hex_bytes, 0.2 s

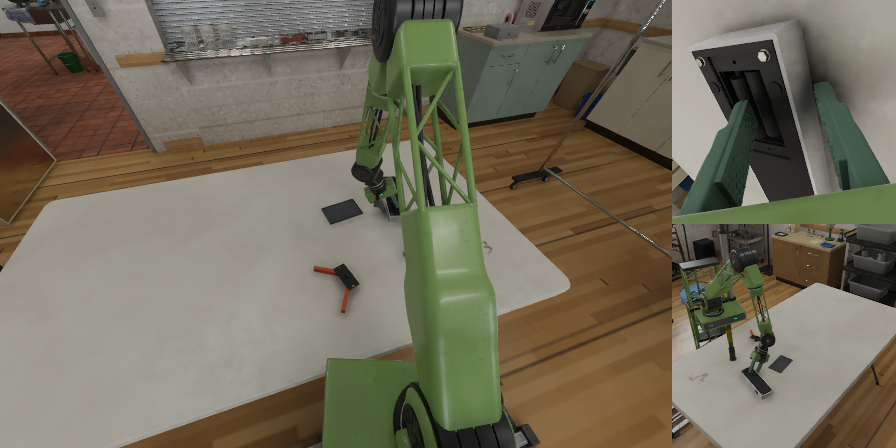R 222 723 738, 48 88 3, -88 48 -5, 46. Base. Head 2 48. Camera 747, 0 74 67, 100 0 0

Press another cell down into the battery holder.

8008008008008008009AB800800800800800
